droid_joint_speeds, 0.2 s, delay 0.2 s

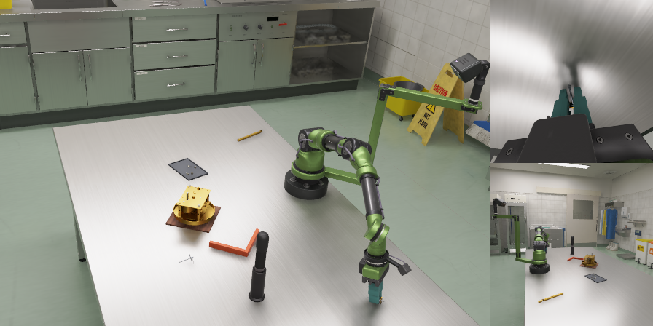R joints -42 65 -23 51 12 72 100, 508 350 15, 6 18 -98, -98 19 -2, 11. Camera 1715 333 1079, -82 -28 -50, -36 93 7

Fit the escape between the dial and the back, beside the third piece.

[0.00, 0.00, 0.00, 0.00, 0.00, 0.00, 0.00, 1.00]
